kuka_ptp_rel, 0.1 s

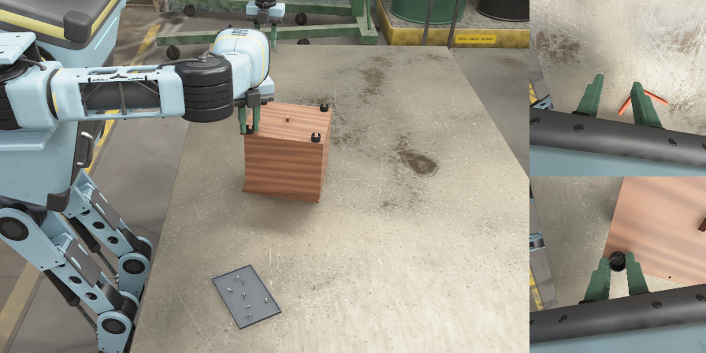R joints 110 3 -100 88 -87 80 -24, 430 60 201, 0 1 -100, 94 33 0, 21. L joints 97 74 -80 88 -93 90 -87, 459 520 223, 0 0 -100, 98 -19 0, 37. Torso joints 471. Base. Camera 494 -1043 881, -2 80 -60, 100 2 0

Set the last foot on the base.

R: PTP_REL {A1 0.01, A2 0.00, A3 -0.01, A4 -0.03, A5 0.05, A6 0.02, A7 -0.03}
R: GRIP(38.1)
